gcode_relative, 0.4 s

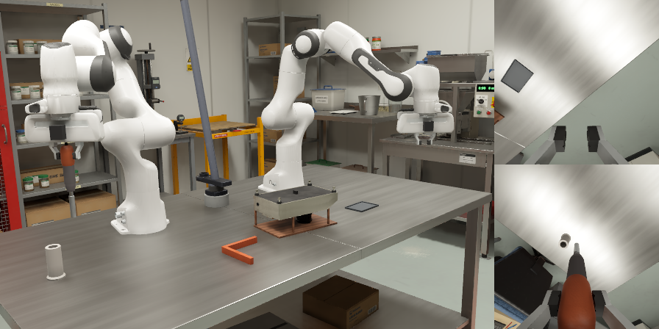R 275 -687 1092, 1 -1 -100, 71 71 0, 34. L 599 535 1011, 0 0 -100, 71 71 0, 24. Camera 1541 -1150 1297, -75 64 -19, 65 76 -3

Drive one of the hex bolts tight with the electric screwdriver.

T1 G91 G1 X29.1 Y88.4 Z1.0 A0.2 B0.1 C-0.2 S0.2
